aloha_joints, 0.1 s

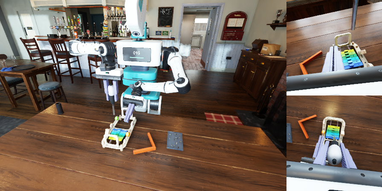R joints 102 18 -91 83 101 -94 66, 487 -54 296, -1 -1 -100, -1 -100 1, 34. L joints 66 18 -110 120 -2 -95 -75, 461 12 143, 85 -10 -51, -12 -99 0, 2. Torso joints 406. Base. Camera 1101 245 644, -88 -18 -45, -20 98 1
[1.151, 0.320, -1.926, 2.096, -0.033, -1.660, -1.304, 0.01, 1.778, 0.307, -1.594, 1.442, 1.764, -1.644, 1.147, 0.27, 0.406, 0.000, 0.000, 0.000]

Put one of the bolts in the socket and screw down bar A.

[1.152, 0.320, -1.925, 2.097, -0.032, -1.661, -1.305, 0.00, 1.767, 0.162, -1.584, 1.280, 1.748, -1.643, 1.124, 0.19, 0.406, 0.000, 0.000, 0.000]
